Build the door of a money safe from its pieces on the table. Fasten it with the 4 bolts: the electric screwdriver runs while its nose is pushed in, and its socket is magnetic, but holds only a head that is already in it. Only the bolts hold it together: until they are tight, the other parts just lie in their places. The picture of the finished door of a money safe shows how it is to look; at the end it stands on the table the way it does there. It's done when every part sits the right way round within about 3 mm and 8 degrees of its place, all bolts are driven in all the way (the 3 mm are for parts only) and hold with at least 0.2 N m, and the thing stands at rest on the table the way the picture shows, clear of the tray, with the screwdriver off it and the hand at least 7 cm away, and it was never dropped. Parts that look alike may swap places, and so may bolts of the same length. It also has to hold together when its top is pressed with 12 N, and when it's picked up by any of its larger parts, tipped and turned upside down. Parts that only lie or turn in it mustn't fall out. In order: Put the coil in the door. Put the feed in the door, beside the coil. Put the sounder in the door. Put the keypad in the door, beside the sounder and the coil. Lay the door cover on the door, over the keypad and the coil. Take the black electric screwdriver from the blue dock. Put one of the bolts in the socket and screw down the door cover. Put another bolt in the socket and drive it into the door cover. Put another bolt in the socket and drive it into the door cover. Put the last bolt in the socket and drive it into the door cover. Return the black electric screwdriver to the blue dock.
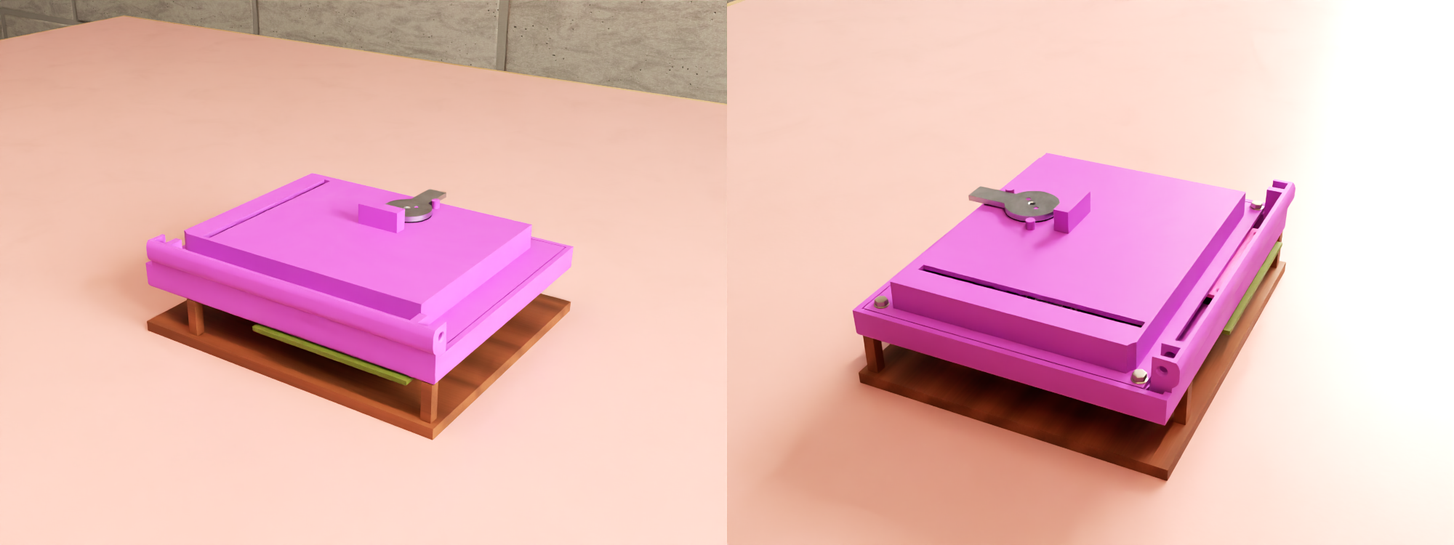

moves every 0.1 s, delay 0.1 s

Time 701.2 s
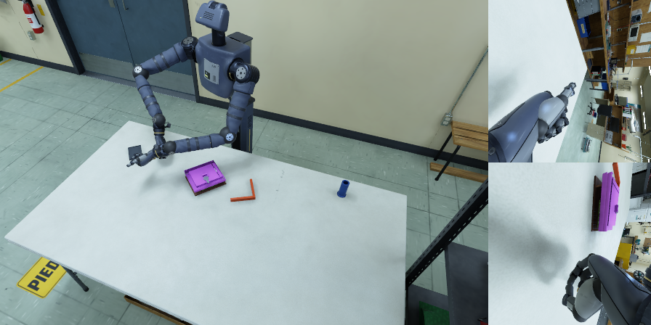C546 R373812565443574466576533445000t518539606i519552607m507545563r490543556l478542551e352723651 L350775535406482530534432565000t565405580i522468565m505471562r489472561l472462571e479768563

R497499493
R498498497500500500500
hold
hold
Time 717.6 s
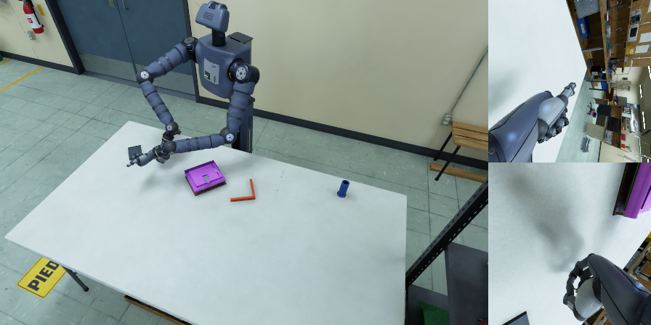C546 R372812563415553492543560432000t517541606i520550607m507545563r490543556l478542551e364719629 L350775535406481530534433565000t565405580i522468565m505471562r489472561l472462571e480768563

hold
hold
hold
hold
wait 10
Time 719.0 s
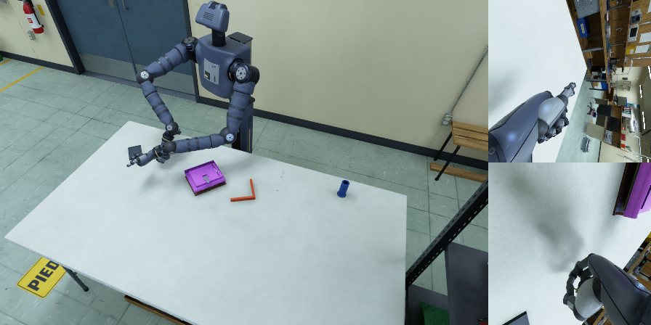C546 R372812563415553492543560432000t517541606i520550607m507545563r490543556l478542551e364719629 L350775535406481530534433565000t565405580i522468565m505471562r489472561l472462571e480768563

hold
hold
hold
hold
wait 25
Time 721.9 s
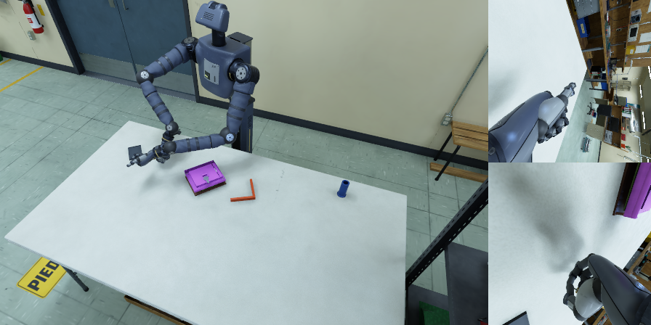C546 R372812563415553492543560432000t517541606i520550607m507545563r490543556l478542551e364719629 L350775535406481530534433565000t565405580i522468565m505471562r489472561l472462571e480768563

hold
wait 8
L499495495
L498489489
L499483481
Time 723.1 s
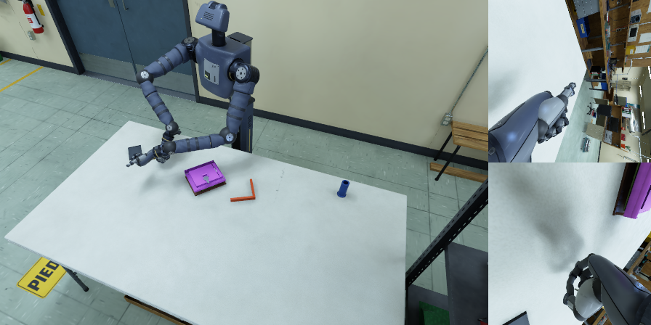C546 R372812563415553492543560432000t517541606i520550607m507545563r490543556l478542551e364719629 L350773533406481530534433565000t565405580i522468565m505471562r489472561l472462571e479767561

L500481475
R504500503500501499500e498504504 L506484473499501499500
R508499506500501498500 L513491476497501499500
R512494500500502495500e496508508 L520495477496501499500
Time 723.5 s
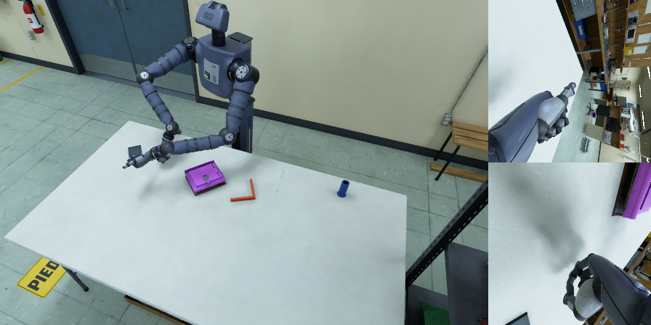C546 R373813564416554493543559432000t517541606i520550607m507545563r490543556l478542551e364719630 L351767523407482530535433566000t565405580i522468565m505471562r489472561l472462571e479762554

R516487489500503492500e498511507 L524495479496501500500e523488478
R518485483501503490500t501503498i500498498m500500501r500499501l501499501 L526495479496501500500
R519485479501503490500t501499499i500503499m500499506r500499502l501498503 L527495481495502500500
R521486476500504488500t501495500i499508500r500497506l500499505 L529492483493502501500
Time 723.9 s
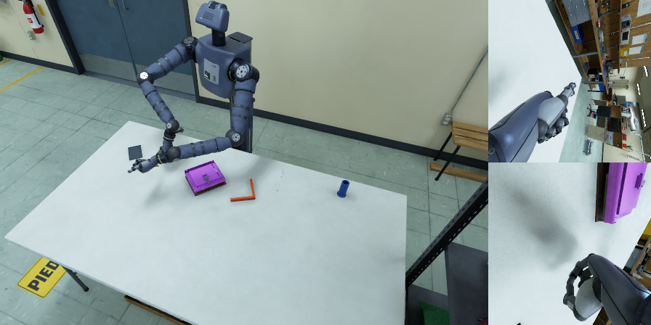C546 R380808559423564497548554431000t517541606i520550607m507545563r490543556l478541552e364722631 L361766514407483533536438570000t565405580i522468565m505471562r489472561l472462571e488757545

R523489475499504486500t500494501i498508501m500499508r500498506l501498507 L532491485492501501500
R522492476498504486500i499506501m499500506r500499504 L532490489492501501500
R519494479498504486500m499500505r500500502 L531489494492502502500
R520493477497505484500t500499500m500500502r500500502 L535489497490502503500
